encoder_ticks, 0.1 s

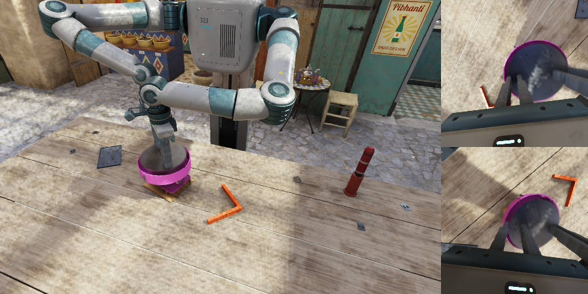R joints 97 35 -122 131 -119 57 -29, 481 -115 147, 18 18 -97, 70 67 25, 33. L joints 72 12 -82 93 -109 96 33, 577 -22 154, 0 3 -100, -72 -70 -2, 17. Torso joints 768. Base. Camera 1132 358 698, -76 -26 -59, -33 94 2
3146,2448,661,3537,689,2700,1713,33,2864,2184,1120,3110,811,3146,2427,17,768,0,0,2048

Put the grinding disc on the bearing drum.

3142,2448,663,3535,677,2699,1717,31,2861,2183,1122,3109,814,3140,2423,8,768,0,0,2048
